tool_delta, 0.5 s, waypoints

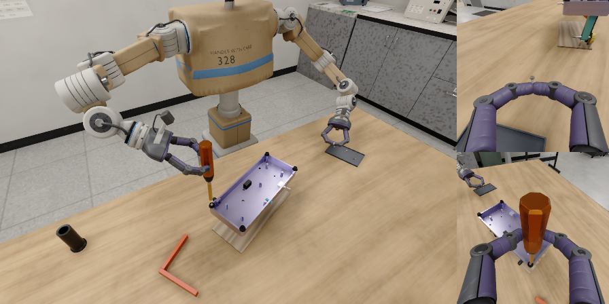R -62 390 391, 86 50 -1, 0 -1 -100, 22, tips 0 -19 145, 0 19 146. L 429 628 718, -42 37 -83, -89 -1 45, 0, tips 0 6 129, 0 -5 130. Base. Camera 717, -1 68 74, 100 2 0

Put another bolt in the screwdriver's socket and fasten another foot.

R500500500500500500485t500526487i500461478 L504498503502508500501t500498499i500504497
